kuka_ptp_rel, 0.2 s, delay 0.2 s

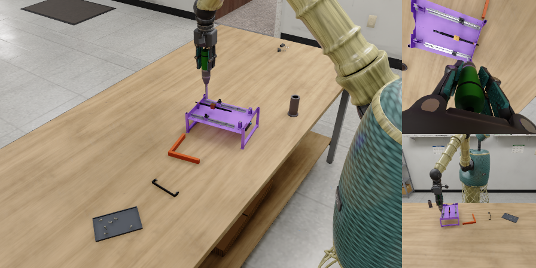R joints 141 14 -45 94 25 -50 -131, 623 -709 258, 1 -2 -100, 95 -32 2, 35. Torso joints 606. Base. Camera 414 646 946, 14 -78 -61, -99 -15 -3

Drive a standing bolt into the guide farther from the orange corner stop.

PTP_REL {A1 -0.18, A2 0.17, A3 0.22, A4 0.14, A5 0.02, A6 0.41, A7 0.00}
GRIP(0.2)
